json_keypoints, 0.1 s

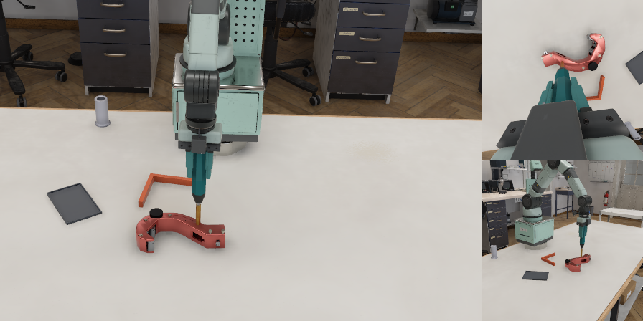R 466 -46 205, 0 -1 -100, -8 -100 1, 32. Camera 1730 -39 1091, -83 6 -56, 4 100 5
{"arm": {"points": [465.5, -45.7, 325.0, 467.8, -20.5, 204.9, 463.8, -72.4, 205.2]}}

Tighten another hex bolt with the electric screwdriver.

{"arm": {"points": [464.1, -44.8, 326.1, 465.1, -34.9, 206.1, 463.6, -54.9, 206.1]}}
